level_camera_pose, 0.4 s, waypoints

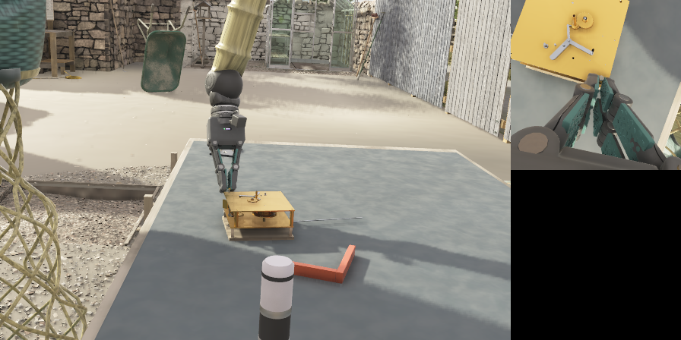R -45 353 1193, 9 89 -44, -98 0 -18, 6. Camera 428, 1 26 97, 100 -5 0
R489588548509589456402500482006

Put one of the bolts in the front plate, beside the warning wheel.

R489588548506589455401498484000
